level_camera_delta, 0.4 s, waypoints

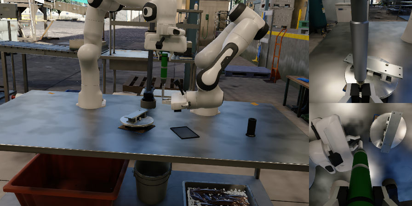R 56 178 1452, 0 100 1, -94 0 33, 30. L 66 392 1453, -99 11 7, 7 1 100, 3. Camera 1309, 1 27 96, 100 -4 0

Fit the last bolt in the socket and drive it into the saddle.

R500505499500500500471 L500500500500500500497
